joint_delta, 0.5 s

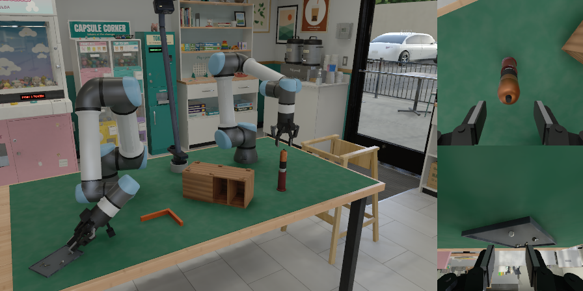R joints -21 31 129 185 135 -122, 522 -642 42, 1 -77 -64, 100 0 1, 36. L joints -6 -8 112 104 90 -26, 492 332 249, 0 -1 -100, -34 -94 0, 55. Camera 1676 -737 758, -81 48 -32, 51 86 0

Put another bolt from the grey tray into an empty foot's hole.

R495518506550490458477
